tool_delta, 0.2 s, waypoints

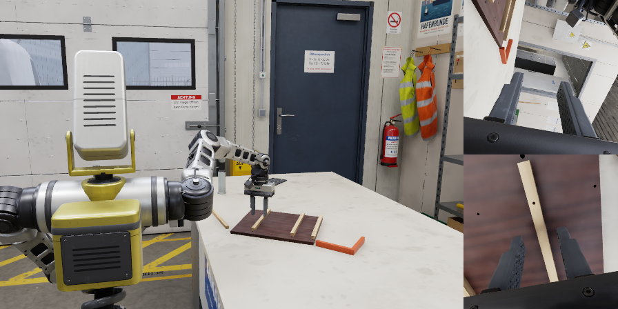R 108 482 1405, 0 100 1, -94 0 35, 37. L -94 402 1226, 98 0 20, 0 -100 1, 40. Base. Camera 1301, 0 17 98, 100 0 0

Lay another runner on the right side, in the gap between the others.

R505501471500500500507 L500500500 B500500500
